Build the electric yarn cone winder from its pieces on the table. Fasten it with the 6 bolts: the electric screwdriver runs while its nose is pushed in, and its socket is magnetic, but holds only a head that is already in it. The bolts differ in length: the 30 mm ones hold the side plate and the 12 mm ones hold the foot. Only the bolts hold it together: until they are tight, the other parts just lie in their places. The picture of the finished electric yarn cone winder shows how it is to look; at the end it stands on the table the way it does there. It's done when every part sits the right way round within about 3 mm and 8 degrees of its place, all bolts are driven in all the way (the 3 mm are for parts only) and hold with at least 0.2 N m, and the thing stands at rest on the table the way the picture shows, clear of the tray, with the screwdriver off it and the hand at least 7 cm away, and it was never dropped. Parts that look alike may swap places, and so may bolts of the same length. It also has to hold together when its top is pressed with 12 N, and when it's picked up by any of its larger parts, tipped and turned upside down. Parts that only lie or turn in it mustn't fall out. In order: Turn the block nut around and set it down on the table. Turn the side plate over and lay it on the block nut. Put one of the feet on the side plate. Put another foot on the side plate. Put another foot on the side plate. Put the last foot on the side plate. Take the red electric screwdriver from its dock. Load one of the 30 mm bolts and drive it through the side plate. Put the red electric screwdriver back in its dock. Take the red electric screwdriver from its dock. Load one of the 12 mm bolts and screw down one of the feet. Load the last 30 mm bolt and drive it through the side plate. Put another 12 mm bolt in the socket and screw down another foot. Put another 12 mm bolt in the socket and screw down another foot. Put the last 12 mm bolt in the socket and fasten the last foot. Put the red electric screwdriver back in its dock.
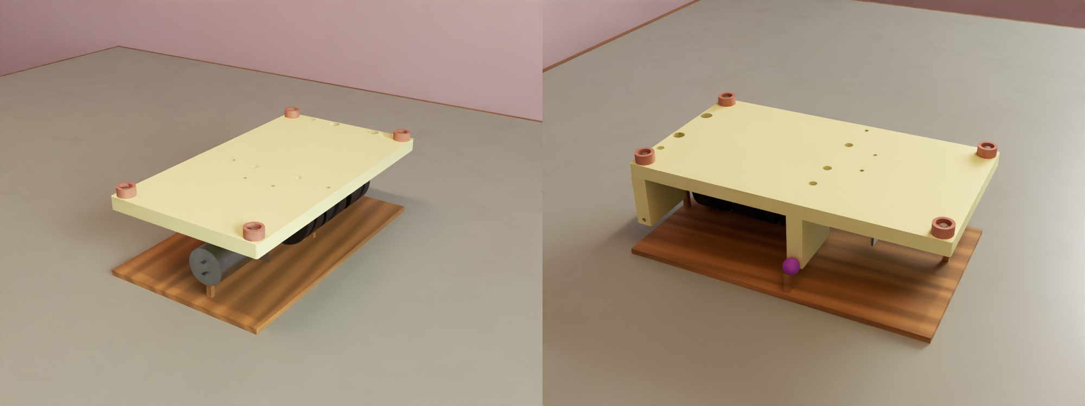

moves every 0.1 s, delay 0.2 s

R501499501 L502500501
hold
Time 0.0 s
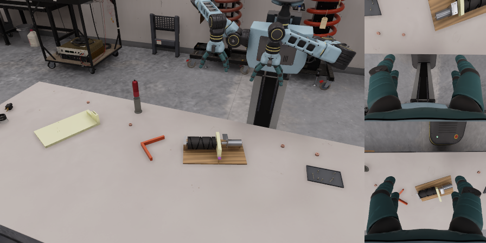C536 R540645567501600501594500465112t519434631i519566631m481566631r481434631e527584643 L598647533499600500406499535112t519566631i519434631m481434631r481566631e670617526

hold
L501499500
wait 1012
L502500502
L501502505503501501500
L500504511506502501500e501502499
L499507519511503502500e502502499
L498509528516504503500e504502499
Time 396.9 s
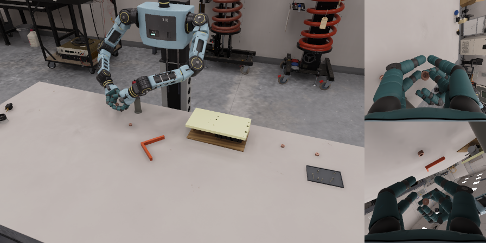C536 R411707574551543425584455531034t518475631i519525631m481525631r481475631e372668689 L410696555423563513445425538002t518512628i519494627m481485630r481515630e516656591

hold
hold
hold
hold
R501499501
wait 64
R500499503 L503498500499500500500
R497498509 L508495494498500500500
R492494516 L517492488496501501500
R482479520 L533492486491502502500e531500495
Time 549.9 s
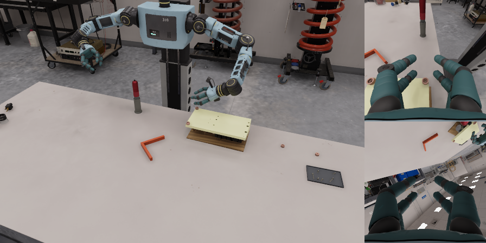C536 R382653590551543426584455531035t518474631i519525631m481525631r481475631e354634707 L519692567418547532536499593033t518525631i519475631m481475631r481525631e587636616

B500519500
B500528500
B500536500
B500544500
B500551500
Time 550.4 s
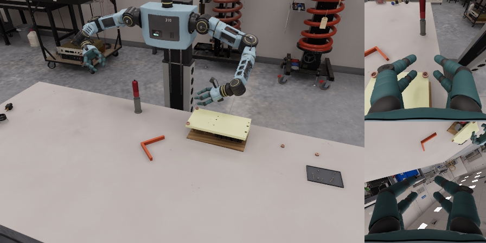C536 R390653587551543426584455532035t518474631i519525631m481525631r481475631e365634703 L527691564418547532536499593033t518525631i519475631m481475631r481525631e598636612

B500556500
B500560500
B500563500
B500565500
B500565500
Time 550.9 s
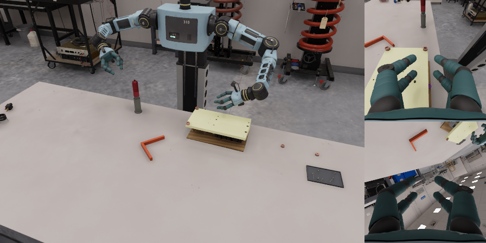C536 R418653576551543426584455532035t518474631i519525631m481525631r481475631e394634692 L555691553418547532536499593033t518525631i519475631m481475631r481525631e627636601

B500564500
B500563500
B500560500
B500555500
B500548500
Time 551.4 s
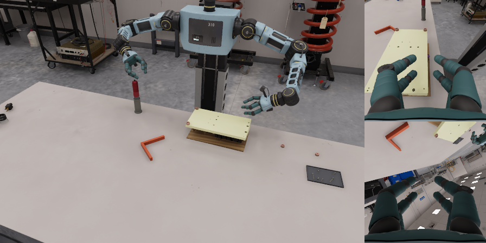C536 R451653564551543426584455531035t518474631i519525631m481525631r481475631e427634680 L588692541418546532536499593033t518525631i519475631m481475631r481525631e659636589

B500542500
B500535500
B500526500
B500517500
B500509500
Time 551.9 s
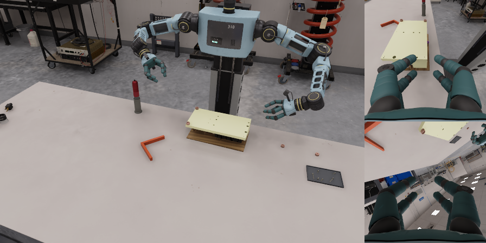C536 R474653556551543426584455531035t518474631i519525631m481525631r481475631e447634673 L610692532417546532536499593033t518525631i519475631m481475631r481525631e679636581

hold
hold
hold
hold
hold
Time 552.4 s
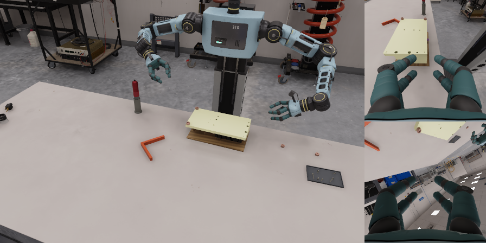C536 R476653555551543426584455531035t518474631i519525631m481525631r481475631e449634672 L613691531418547532536499593033t518525631i519475631m481475631r481525631e681636581

hold
hold
hold
hold
hold
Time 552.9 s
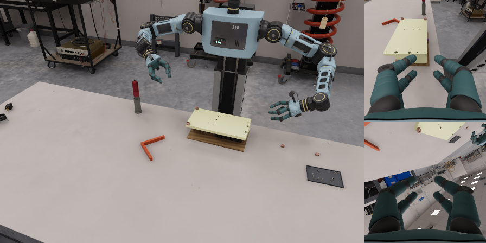C536 R476653555551543426584455531035t518474631i519525631m481525631r481475631e449634672 L613692531418547532536499593033t518525631i519475631m481475631r481525631e681636581

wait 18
L502502498500498500500
L507508493500493499500
L513516485499486499500
L520524478499479499500
L525530473499474499500
